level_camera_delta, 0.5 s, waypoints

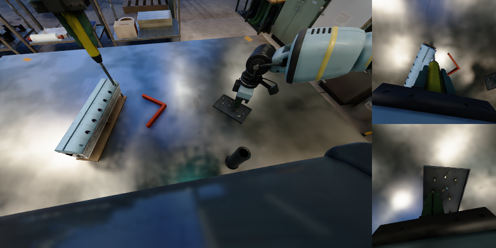R 230 432 367, 0 100 0, -39 0 -92, 2. L -297 187 405, 1 100 0, 99 -1 17, 30. Base. Camera 1207, 0 85 52, 100 0 0

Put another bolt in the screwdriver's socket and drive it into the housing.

R500502500500500500498 L499502501500500500470
